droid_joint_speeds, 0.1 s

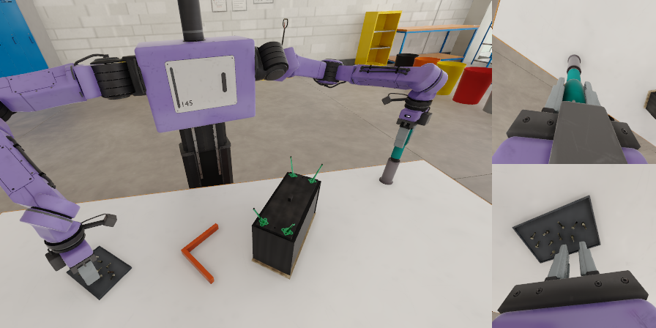R joints 97 82 50 115 -89 -71 115, 392 -394 799, 4 -5 -100, 84 54 0, 22. L joints 135 111 52 93 -65 -117 45, 344 633 939, 0 0 -100, 33 -95 0, 37. Torso joints 777. Base. Camera 824 -102 1334, -79 25 -56, 33 94 -4

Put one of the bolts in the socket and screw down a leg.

[0.00, 0.00, 0.00, 0.00, 0.00, 0.00, 0.00, 0.87, 0.00, 0.00, 0.00, 0.00, 0.00, 0.00, 0.00, 1.00, 0.000, 0.000, 0.000, 0.00]
